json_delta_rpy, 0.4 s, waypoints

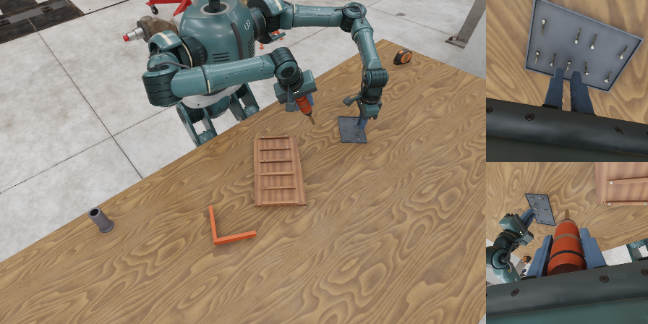R 440 23 252, 0 47 -88, -57 -72 -38, 36. L 506 295 40, 0 0 -100, -78 63 0, 11. Base. Camera 920 -545 851, -54 36 -76, 62 78 -7

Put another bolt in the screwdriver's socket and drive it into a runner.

{"right": {"position": {"x": -0.1, "y": -0.1, "z": 1.1}, "rotation": {"roll": 0.1, "pitch": 0.0, "yaw": 0.0}, "grip": 0.00}, "left": {"position": {"x": 0.3, "y": 3.1, "z": -27.1}, "rotation": {"roll": 0.0, "pitch": 0.0, "yaw": -0.5}, "grip": 0.09}, "base": {"forward": 0.1, "left": 0.1, "turn_left": 0.0}}
